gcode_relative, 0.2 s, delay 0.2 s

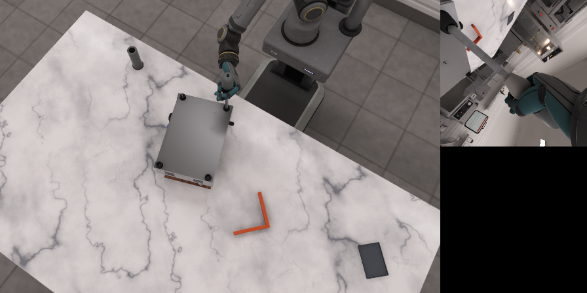R 551 -62 1070, 99 -10 -8, 10 99 5, 0, tips 11 39 100, 18 36 101, 3 25 94. Base. Camera 965 206 2072, -27 -17 -95, -54 84 0

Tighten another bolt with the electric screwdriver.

G91 G1 X0.0 Y0.0 Z0.0 A0.0 B0.0 C0.4 S0.0
